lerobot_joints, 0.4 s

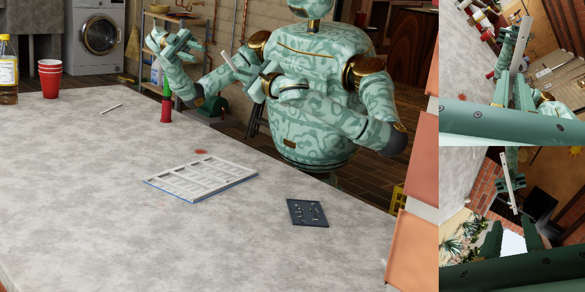R joints 62 16 -9 99 -104 95 -19, 541 -69 1119, 0 100 0, -70 1 71, 30. L joints 71 51 -43 104 -52 61 -31, 520 110 1098, 1 -100 1, -70 0 71, 10. Torso joints 212. Base. Camera 1510 1231 1415, -60 -72 -34, -78 62 9
{"right_j1.pos": 61.8, "right_j2.pos": 16.1, "right_j3.pos": -8.8, "right_j4.pos": 98.8, "right_j5.pos": -103.8, "right_j6.pos": 94.6, "right_j7.pos": -19.3, "right_grip.pos": 28, "left_j1.pos": 71.0, "left_j2.pos": 50.7, "left_j3.pos": -42.8, "left_j4.pos": 103.7, "left_j5.pos": -51.8, "left_j6.pos": 61.4, "left_j7.pos": -31.1, "left_grip.pos": 10, "t1.pos": 211.6, "forward.pos": 0.0, "left.pos": 0.0, "turn_left.pos": 0.0}

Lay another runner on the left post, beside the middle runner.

{"right_j1.pos": 61.8, "right_j2.pos": 16.0, "right_j3.pos": -8.8, "right_j4.pos": 98.8, "right_j5.pos": -103.9, "right_j6.pos": 94.6, "right_j7.pos": -19.3, "right_grip.pos": 28, "left_j1.pos": 70.3, "left_j2.pos": 51.7, "left_j3.pos": -42.1, "left_j4.pos": 103.2, "left_j5.pos": -51.1, "left_j6.pos": 63.2, "left_j7.pos": -32.7, "left_grip.pos": 0, "t1.pos": 211.6, "forward.pos": 0.1, "left.pos": -0.3, "turn_left.pos": 0.0}
